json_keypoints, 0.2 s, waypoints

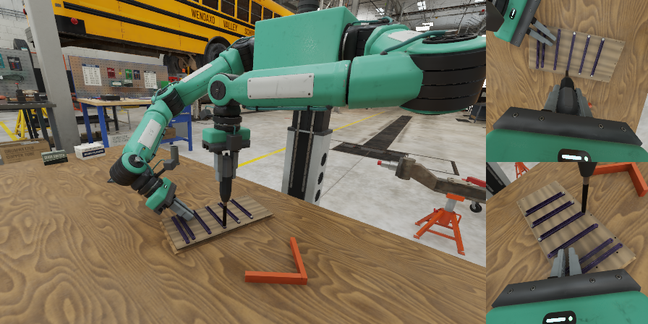R 551 -62 790, -53 48 -70, 67 74 1, 9. L 508 47 937, 1 -1 -100, -96 28 -1, 30. Base. Camera 887 406 1155, -74 -59 -33, -64 77 4
{"right": {"points": [614.1, -120.4, 874.4, 541.3, -72.9, 790.4, 560.8, -51.6, 790.5]}, "left": {"points": [507.1, 47.6, 1056.9, 484.4, 53.8, 936.6, 532.3, 39.6, 937.2]}, "base": [0.0, 0.0, 0.000]}

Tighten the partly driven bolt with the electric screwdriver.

{"right": {"points": [612.7, -120.3, 870.8, 539.9, -73.5, 786.4, 559.7, -51.7, 786.5]}, "left": {"points": [507.9, 48.1, 1056.1, 490.0, 53.2, 935.9, 528.2, 41.8, 936.3]}, "base": [0.0, 0.1, 0.000]}
